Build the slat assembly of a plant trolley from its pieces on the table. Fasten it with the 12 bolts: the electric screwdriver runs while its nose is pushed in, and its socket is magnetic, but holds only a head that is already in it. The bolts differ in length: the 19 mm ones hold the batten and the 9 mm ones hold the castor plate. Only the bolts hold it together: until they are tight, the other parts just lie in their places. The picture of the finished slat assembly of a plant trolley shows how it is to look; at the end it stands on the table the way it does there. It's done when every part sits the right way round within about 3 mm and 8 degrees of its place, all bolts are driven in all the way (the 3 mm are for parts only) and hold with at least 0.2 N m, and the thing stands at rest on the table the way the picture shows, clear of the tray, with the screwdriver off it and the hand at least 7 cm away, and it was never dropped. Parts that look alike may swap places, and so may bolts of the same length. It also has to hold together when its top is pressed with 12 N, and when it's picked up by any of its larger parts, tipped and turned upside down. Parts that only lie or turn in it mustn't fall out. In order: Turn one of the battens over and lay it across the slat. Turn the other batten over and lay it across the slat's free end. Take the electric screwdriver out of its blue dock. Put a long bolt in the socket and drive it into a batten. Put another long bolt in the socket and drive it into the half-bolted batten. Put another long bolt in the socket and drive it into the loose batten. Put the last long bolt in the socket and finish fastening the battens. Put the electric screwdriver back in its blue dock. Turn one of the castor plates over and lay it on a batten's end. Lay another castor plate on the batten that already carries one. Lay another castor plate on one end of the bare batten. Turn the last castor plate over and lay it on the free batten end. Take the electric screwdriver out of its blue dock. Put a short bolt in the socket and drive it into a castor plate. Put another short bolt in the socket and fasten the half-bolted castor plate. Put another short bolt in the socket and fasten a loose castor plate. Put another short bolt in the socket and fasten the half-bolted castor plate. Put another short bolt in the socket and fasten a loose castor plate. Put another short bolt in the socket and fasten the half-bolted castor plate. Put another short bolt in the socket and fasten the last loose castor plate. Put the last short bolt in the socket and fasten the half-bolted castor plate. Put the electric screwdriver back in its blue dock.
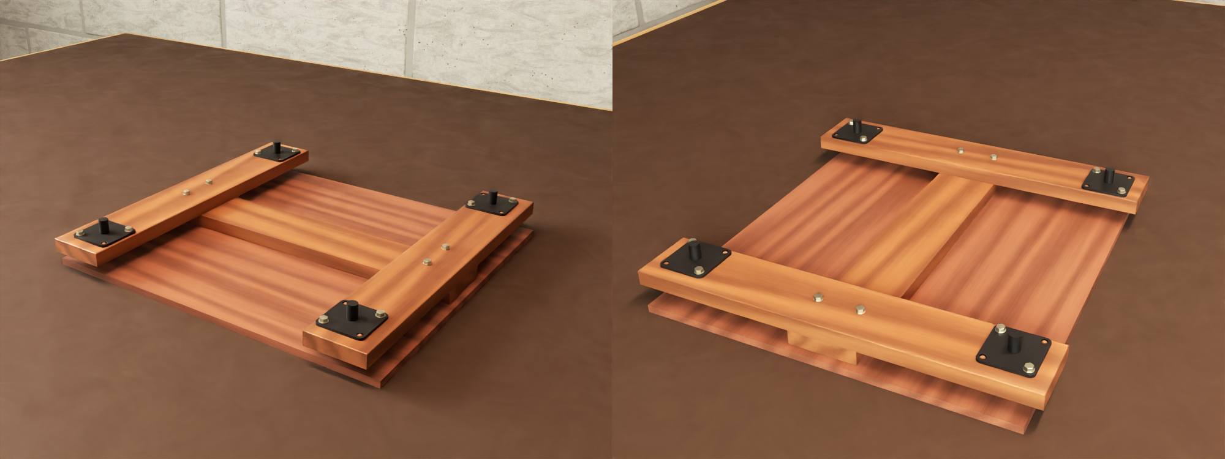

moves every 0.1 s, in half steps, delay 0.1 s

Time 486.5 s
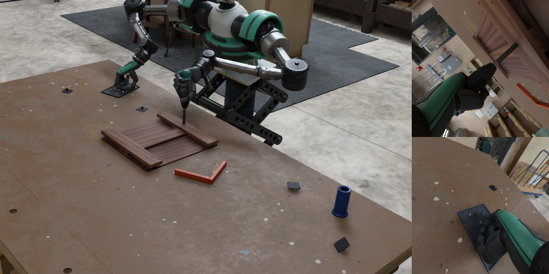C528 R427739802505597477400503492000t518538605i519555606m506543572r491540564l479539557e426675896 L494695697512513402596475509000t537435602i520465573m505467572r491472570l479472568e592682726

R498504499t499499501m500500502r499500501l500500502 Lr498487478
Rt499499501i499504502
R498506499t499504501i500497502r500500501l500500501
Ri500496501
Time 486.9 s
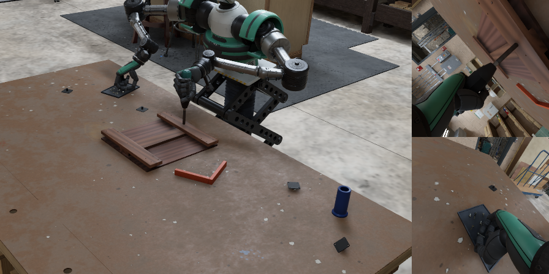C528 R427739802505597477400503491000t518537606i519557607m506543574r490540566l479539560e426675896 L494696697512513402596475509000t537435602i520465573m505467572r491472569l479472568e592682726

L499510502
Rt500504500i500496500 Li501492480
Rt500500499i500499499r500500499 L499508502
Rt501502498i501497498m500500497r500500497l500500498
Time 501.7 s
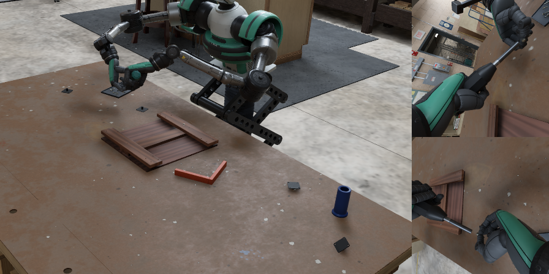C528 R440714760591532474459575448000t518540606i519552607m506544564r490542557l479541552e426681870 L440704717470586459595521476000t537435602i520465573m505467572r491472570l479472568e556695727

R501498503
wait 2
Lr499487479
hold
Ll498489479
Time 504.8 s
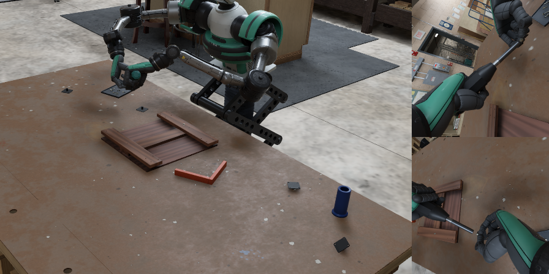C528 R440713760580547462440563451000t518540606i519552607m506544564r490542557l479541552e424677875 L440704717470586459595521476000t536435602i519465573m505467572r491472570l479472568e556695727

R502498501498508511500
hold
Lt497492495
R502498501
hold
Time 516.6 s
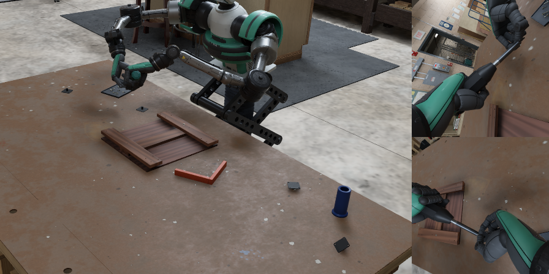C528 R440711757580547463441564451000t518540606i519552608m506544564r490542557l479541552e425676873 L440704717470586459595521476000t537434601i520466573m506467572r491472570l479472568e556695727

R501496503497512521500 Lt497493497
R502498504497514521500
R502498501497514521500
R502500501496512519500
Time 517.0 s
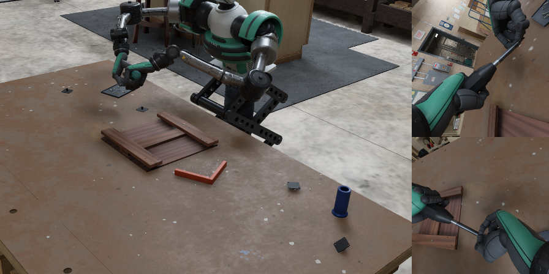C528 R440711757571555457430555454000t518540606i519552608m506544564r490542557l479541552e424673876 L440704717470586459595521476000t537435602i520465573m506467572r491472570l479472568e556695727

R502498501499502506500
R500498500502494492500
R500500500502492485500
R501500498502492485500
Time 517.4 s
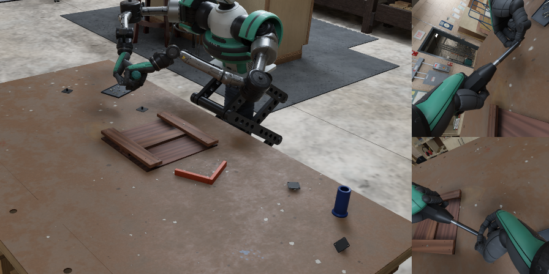C528 R440711757567558454426551456000t518540606i519552608m506544564r490542557l479541552e424672876 L440704718470586459595521476000t537435603i520465573m506467572r491472570l479472568e556695727

R502498501502494489500
R501498503 Lt496492495
R501500505
R500502507
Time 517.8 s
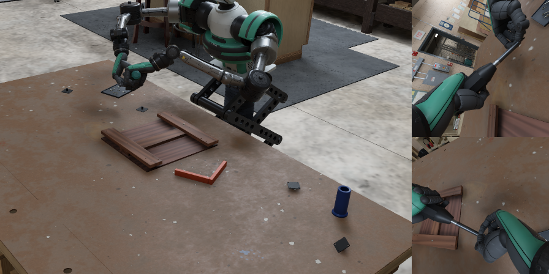C528 R440711757573553458432557454000t518540606i519552608m506544564r490542557l479541552e424673875 L440704717470586459595521476000t537435603i520465573m506467572r491472570l479472568e556695727

R500504507
R500504507
R499504509
R499502509 L502496501
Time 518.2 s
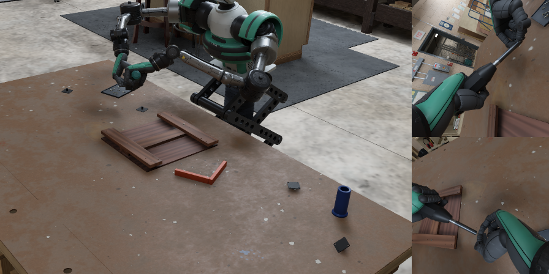C528 R440712758573553458432557454000t519540606i519553608m506544564r490542557l479541552e424674876 L440704718470586459595521476000t537435602i520465573m506467572r491472570l479472568e556695727

R500502507
Lr499487478l498489478
hold
Rt499503498
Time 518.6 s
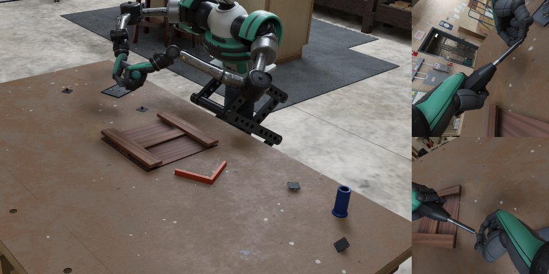C528 R440713759573553458432557454000t519540606i519553608m506544564r490542557l479541552e424674877 L440704718470586459595521476000t537435602i520465573m506467572r491472570l479472568e556695727

Lt497492495
hold
hold
hold
hold
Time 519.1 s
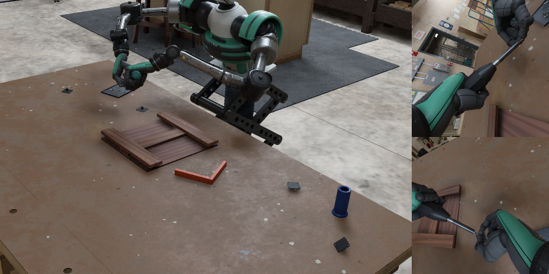C528 R440713759573553458432557454000t518540606i519553608m506544564r490542557l479541552e424674877 L440704718470586459595521476000t537435602i520465573m506467572r491472569l479472568e556695727

Ll499489478
hold
hold
hold
hold
hold
hold
Lr498487478
hold
hold
hold
hold
hold
hold
hold
hold
hold
hold
Li502492481
Lr498487479l499489479
hold
hold
hold
hold
hold
hold
hold
hold
Ll498489479
Lr499487479
hold
Lt497493494
hold
Lt497493495
Ll499489479
hold
Lt497494497
hold
Lm499492482
hold
hold
Lt497494497i501492480
hold
hold
hold
hold
hold
hold
Lr498487478
hold
Lm500492481
hold
hold
Li502492481
hold
hold
hold
hold
hold
hold
hold
Lt497493496
hold
hold
Lm500491482
hold
hold
hold
Lr499487479
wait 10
Li502492480
hold
Ll498489479
hold
hold
hold
Lt497492496
hold
hold
Ll499489478
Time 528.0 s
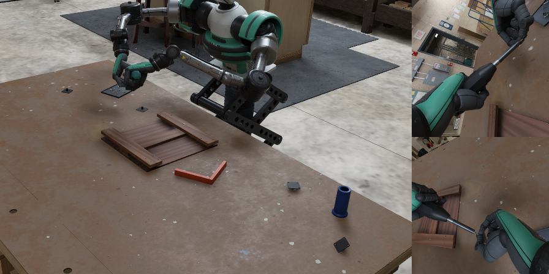C528 R440713759573553458432557454000t518540606i519553608m506544564r490542557l479541552e424674877 L440704718470586459595521476000t537435602i520465573m506467572r491472570l479473568e556695727

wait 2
R501500503t499502499i500497498 L501494498
R498506515t500501500i500499500 L505488487501498498500
R493512531501498503500t500499500i500501500e501496529 L515480474497498498500
R478512545499490513500t501497500i500504500m500500501r500500501l500500501 L537472469485492493500r498487478
R464512553498480527500t500496500i499505500m500499505r500499504l500499504 L560468471475488487500
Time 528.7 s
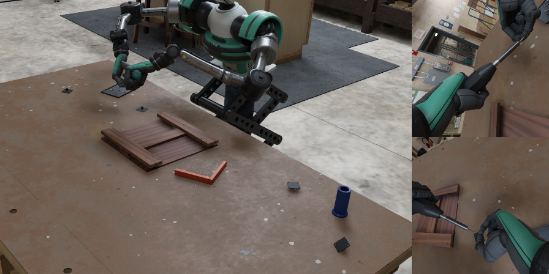C528 R439714762573554458432557454000t518540606i519552608m506544564r490542557l479541552e424674880 L442702715471586458595520476000t537435602i520465573m506467572r491472570l479472568e557694727

R454516566499472537500m500500506 L576470474466484482500
R447518573500468542500m500500506l500499502 L584472473462482482500
R446522575501466545500m500500505r500500502l500500502 L588474474460480481500t496492494
R449524574500466547500r500500502e512492554 L591474473458480480500
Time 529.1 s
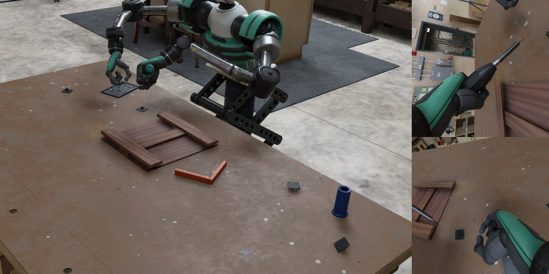C528 R429718776564570470430539441000t518536606i518557608m506544570r490541561l478540556e425673891 L457696708485576437598506484000t537435602i520465573m506467572r491472569l479473568e565689724

R450522572498466546500r500500502 L587474471458480480500
R448520571499466544500m500500501r500500502l500500502 L585472472461480479500
R450524572501468545500r500500502 L583472471461480479500
R452526569500468542500r500499503l501499502 L581472469460480481500t497493496
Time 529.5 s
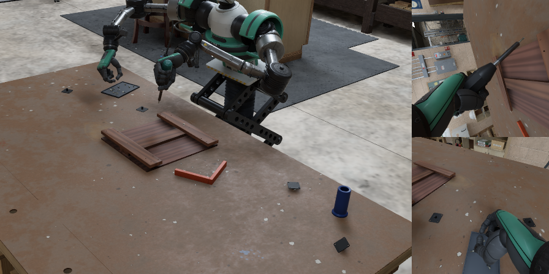C528 R419723790546587482436519426000t518536606i518557608m507543573r490541563l478540557e428673902 L473691702502557418600491496000t537434601i520465573m506467572r491472569l479473568e575685723

R464528556500474535500r500499502 L584476469460480481500
R475530538502482524500 L588480469462480482500
R488532521501490514500 L577490476468482483500
R494532506500496504500 L557500483475486487500t497493496
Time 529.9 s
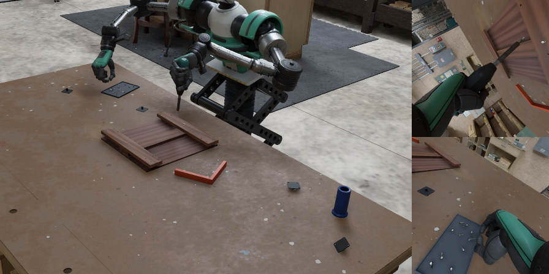C528 R408730803522597490450502413000t518536606i518557608m507543574r490540566l479539560e432673911 L494685694522526406596478516000t537434601i520465573m506467572r491472569l479473568e586681724

R499522502 L531516491486492492500
R500508500 L510524495
L503518499l499489479
hold
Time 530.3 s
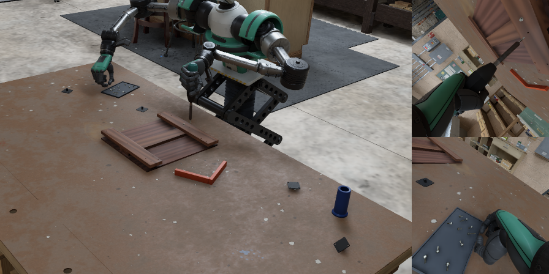C528 R407735804521597490452501412000t518536606i518557608m507543574r490540566l479539560e432674911 L502686691529513405593475525000t537434601i520465573m506467572r491472569l479473568e591680726

hold
L499498502
hold
hold
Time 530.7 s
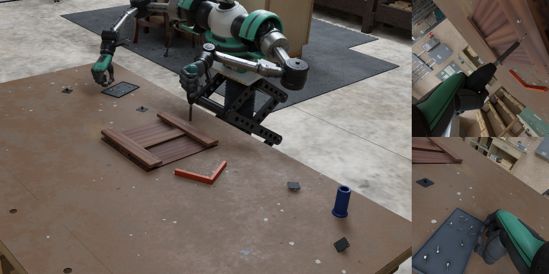C528 R407735804520597490452501412000t518536606i518557608m507543574r490540566l479539560e432674911 L502688691529513405593474525000t537434601i520465573m506467572r491472569l479472568e591681726

L502498501r499487479
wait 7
Li502492481
hold
hold
hold
hold
Ll498489479
hold
hold
Lr498487479
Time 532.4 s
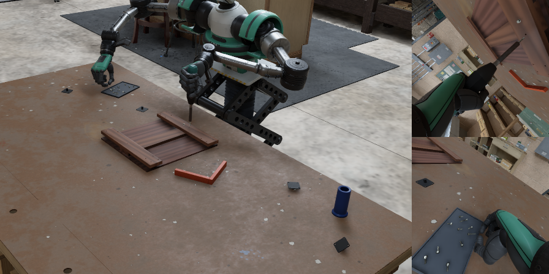C528 R407735804521597490452501412000t518536606i518557608m507543574r490540566l479539560e432674911 L502688691529513405593474525000t537434601i520465573m506467572r491472569l479473568e591681726

L497502501l499489479
L497504501
L499506502
L499504502
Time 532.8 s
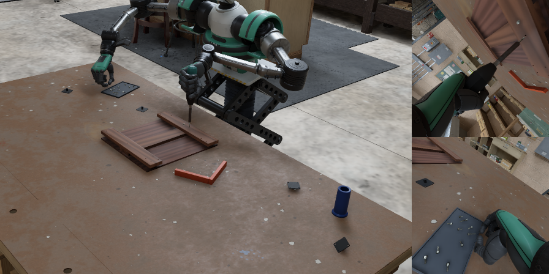C528 R407735804521597490452501412000t518536606i518557608m507543574r490540566l479539560e432674911 L501689691529513405593474525000t537434601i520465573m506467572r491472569l479472568e591681726

Lt498493496
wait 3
Lt497493496
hold
hold
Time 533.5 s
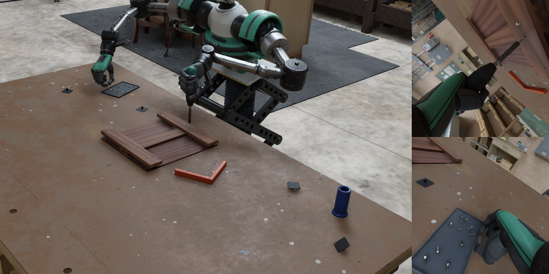C528 R407735804521597490452501412000t518536606i518557608m507543574r490540566l479539560e432674911 L501690691529513405593474525000t537435602i520465573m506467572r491472569l479472568e591682726

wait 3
L501498503
hold
hold
L499498502
hold
hold
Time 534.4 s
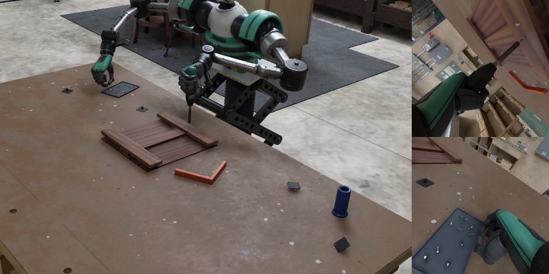C528 R407735804520597490452501412000t518536606i518557608m507543574r490540566l479539560e432674911 L501690691529513405593474525000t537435602i520465573m506467572r491472569l479472568e590682726

hold
L502498501
Lt496493497m499491482
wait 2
Li501492480
hold
L502496501
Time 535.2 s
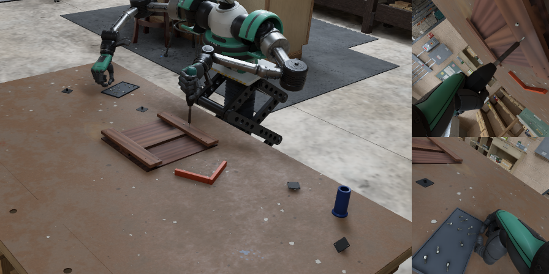C528 R407735804521597490452501412000t518536606i518557608m507543574r490540566l479539560e432674911 L501690691529513405593474525000t537435603i519465573m505467572r491472569l479472568e590682726

Lt497493495
hold
Lm500491482
Lt497493495
Lr499487479
hold
Li502492480
hold
Lt497494497
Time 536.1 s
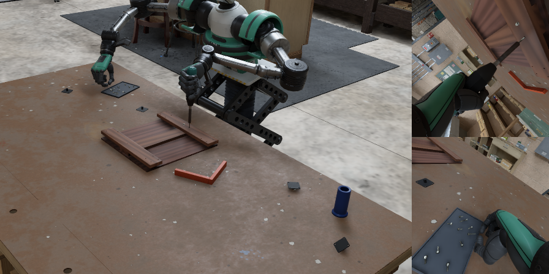C528 R407735804521597490452501412000t518536606i518557608m507543574r490540566l479539560e432674911 L501690691529513405593474525000t537434601i519465573m505467572r491472569l479472568e591682726

L500500500
L500504500
L500504500
L499500502502500501500
hold
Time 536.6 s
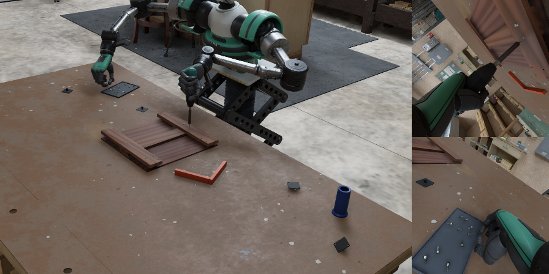C528 R407735804521597490452501412000t518536606i518557608m507543574r490540566l479539560e432674911 L501691691529513405593474525000t537435602i519465573m505467572r491472569l479472568e591682726

hold
hold
hold
hold
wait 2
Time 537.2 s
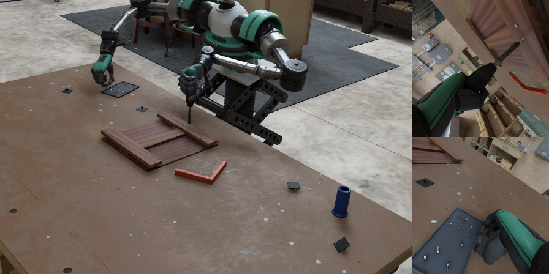C528 R407735804521597490452501412000t518536606i518557608m507543574r490540566l479539560e432674911 L501691691529513405593474525000t537435602i519465573m505467572r491472569l479472568e591682726

L502498501
Lm500491482
hold
hold
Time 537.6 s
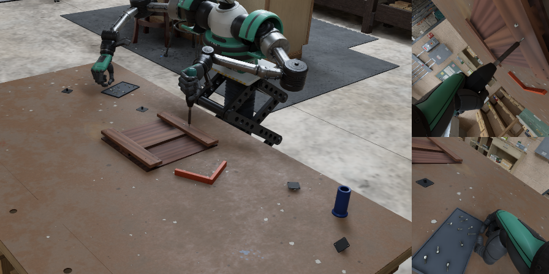C528 R407735804521597490452501412000t518536606i518557608m507543574r490540566l479539560e432674911 L501691691529513405593475525000t537435602i519465573m505467572r491472569l479472568e591682726

hold
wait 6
L499500502
hold
hold
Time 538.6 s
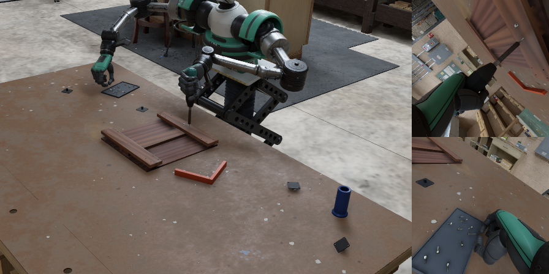C528 R407735804520597490452501412000t518536606i518557608m507543574r490540566l479539560e432674911 L501691691529513405593475525000t537435602i519465573m505467572r491472569l479472568e591682726

Lt498494497i503492481r498487478
hold
hold
Lt497493496
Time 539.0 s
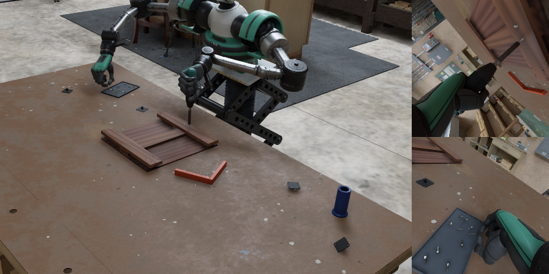C528 R407735804520597490452501412000t518536606i518557608m507543574r490540566l479539560e432674911 L501691691529513405593474525000t537435602i520465573m506467572r491472569l479472568e591682726

hold
Li502492481
hold
hold
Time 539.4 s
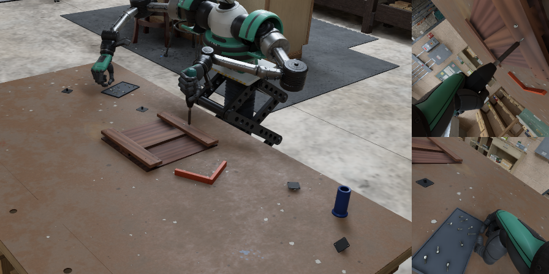C528 R407735804521597490452501412000t518536606i518557608m507543574r490540566l479539560e432674911 L501691691529513405593474525000t538435602i520465573m506467572r491472569l479472568e591682726

hold
hold
hold
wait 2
Li501492481
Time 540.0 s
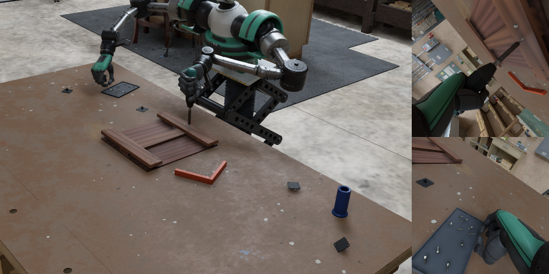C528 R407735804521597490452501412000t518536606i518557608m507543574r490540566l479539560e432674911 L501691691529513405593474525000t537435602i520465573m506467572r491472569l479472568e591682726

hold
hold
hold
L502500501
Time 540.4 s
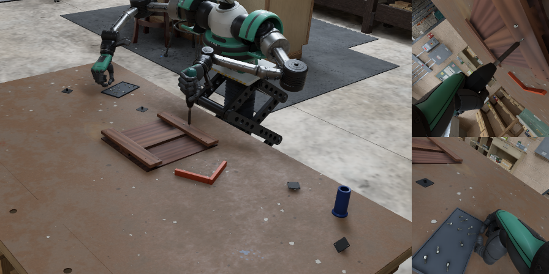C528 R407735804521597490452501412000t518536606i518557608m507543574r490540566l479539560e432674911 L501691691529513405593474525000t537435602i519465573m506467572r491472569l479472568e591682726

L502504501
L502506501r499487479
L500506500t496493495
L499506502
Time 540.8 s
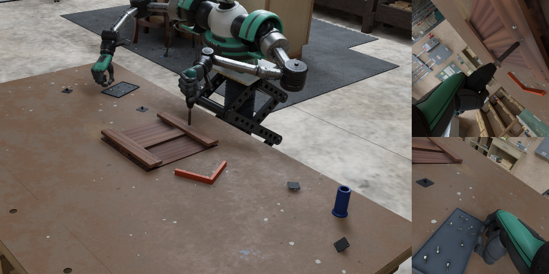C528 R407735804520597490452501412000t518536606i518557608m507543574r490540566l479539560e432674911 L501692691529513405593475525000t537435602i519465573m506467572r491472569l479472568e591682726

L499504502
L502502501
hold
hold
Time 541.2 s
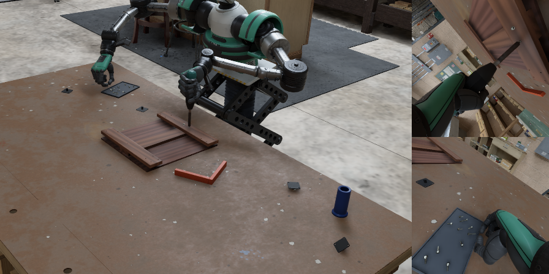C528 R407735804520597490452501412000t518536606i518557608m507543574r490540566l479539560e432674911 L501693691529513405593474525000t537434601i519465573m505467572r491472569l479472568e591683726

L499502502t497494497
L499502502502500501500e499516502
Re498494499 L499504502
L499506502i502492480
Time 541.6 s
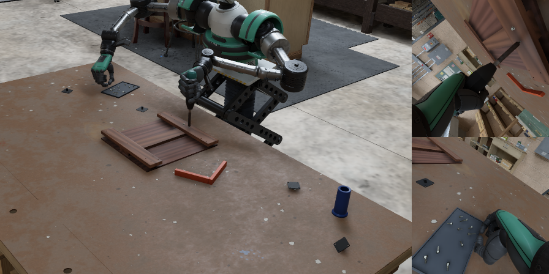C528 R407735804520597490452501412000t518536606i518557608m507543574r490540566l479539560e432674911 L501694691529513405593475525000t537435601i519465573m505467572r491472569l479472568e591684726

hold
L499504502
L499506502
hold
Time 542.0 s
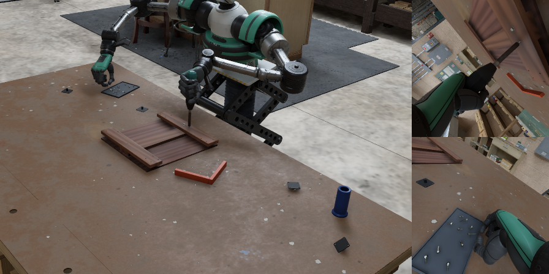C528 R407735804520597490452501412000t518536606i518557608m507543574r490540566l479539560e432673911 L501694691529514405593475525000t537435602i519465573m505467572r491472569l479472568e591684726

hold
L499504502
L499506502
hold
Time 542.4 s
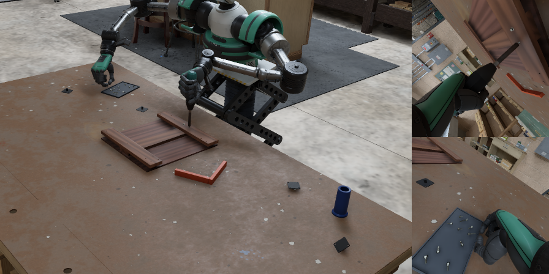C528 R407735804520597490452501412000t518536606i518557608m507543574r490540566l479539560e432673911 L501694691529514405593475525000t537435602i519465573m505467572r491472569l479472568e591684726

hold
hold
L499506502
hold
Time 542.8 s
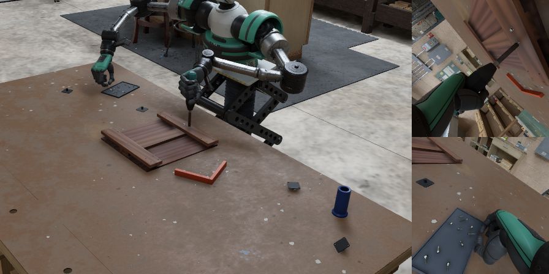C528 R407735804520597490452501412000t518536606i518557608m507543574r490540566l479539560e432673911 L501694691529514405593475525000t537435602i519465573m505467572r491472569l479472568e591684726

hold
hold
L499506502
Lr498487479
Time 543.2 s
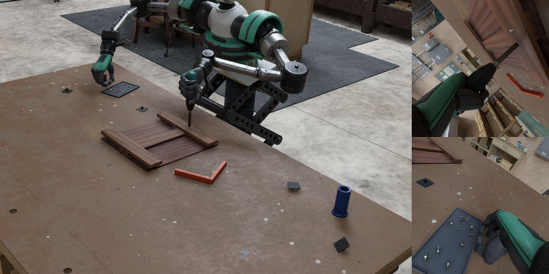C528 R407735804520597490452501412000t518536606i518557608m507543574r490540566l479539560e432673911 L501695691529514405593475525000t537435602i519465573m505467572r491472569l479473568e591684726

hold
hold
L498506503t498494497
hold
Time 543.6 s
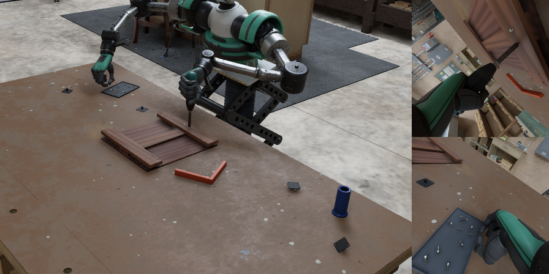C528 R407735804520597490452501412000t518536606i518557608m507543574r490540566l479539560e432673911 L501695691529514405593475525000t537435602i519465573m505467572r491472569l479473568e591684726

hold
Li503492480
L499506502
hold
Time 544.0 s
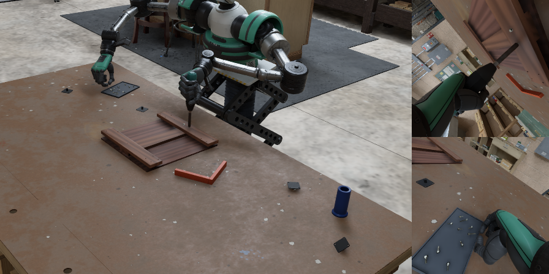C528 R407735804520597490452501412000t518536606i518557608m507543574r490540566l479539560e432673911 L501695691529514405593475525000t537435602i520465573m505467572r491472569l479473568e591685726

R501500498i500501500 Lt497493496
R509502493500494500500
R515506490500490500500t500499500
R516508489500488500500 L498506503r499487479
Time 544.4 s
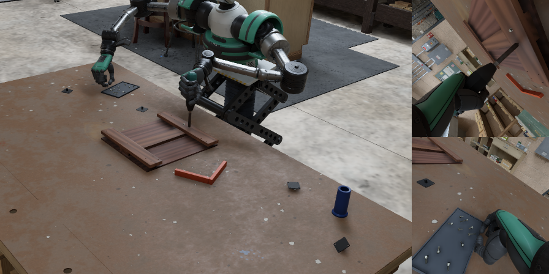C528 R408735804520597490452501412000t518536606i518558608m507543574r490540566l479539560e432673910 L501695691529514405593475525000t537435602i520465573m505467572r491472569l479473568e591685726

R514510492500490500500
R508512495500494500500
R503512499 Li502492481
R500514500 L497506501
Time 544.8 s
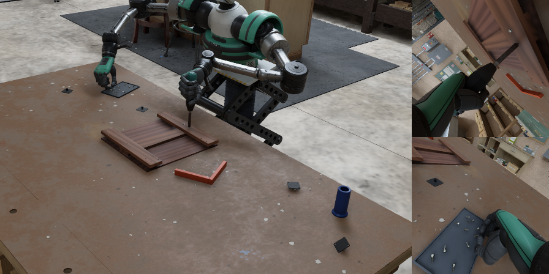C528 R411737802521597492459501409001t518535606i518558608m507543574r490540566l479539560e431674909 L501695691529514405593475525000t537435602i520465573m505467572r491472569l479473568e591685726

R498514499
hold
L498506503
Rt500500501
